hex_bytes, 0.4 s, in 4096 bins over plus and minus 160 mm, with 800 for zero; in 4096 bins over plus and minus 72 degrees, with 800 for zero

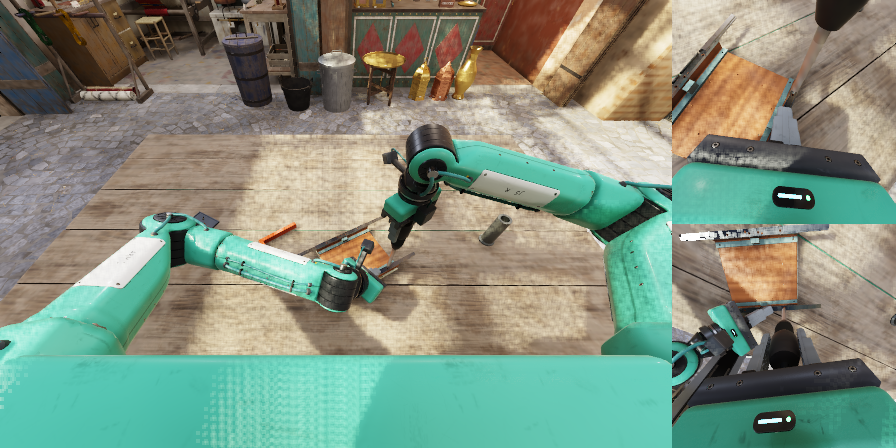R 147 433 314, 0 100 0, 81 0 59, 38. L 109 594 290, 51 70 50, 70 0 -71, 0. Base. Head 0 52. Camera 645, 0 79 61, 100 0 0

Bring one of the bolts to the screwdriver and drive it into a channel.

7FF803817800800800BF2800800800800800800FFF800800800800800
